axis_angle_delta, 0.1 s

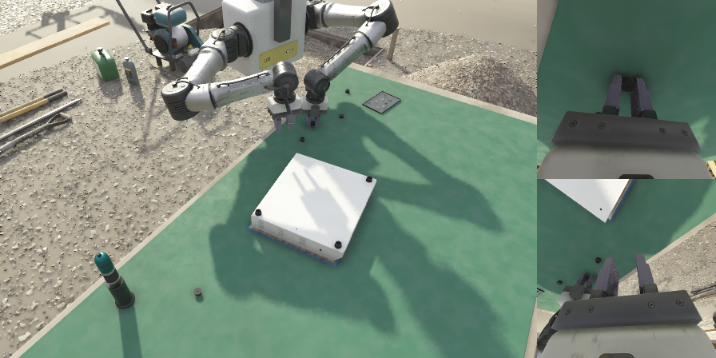R 459 -299 153, 0 0 -100, -34 -94 0, 30. L 378 -73 18, 0 -1 -100, 67 74 -1, 19. Base. Camera 1185 -961 878, -55 45 -70, 64 77 -1

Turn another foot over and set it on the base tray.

right position: 0.0 0.1 0.0; rotation: 0.97 -0.23 0.00 0.6; gripper: 3.4
left position: 0.0 0.0 0.4; gripper: 0.0
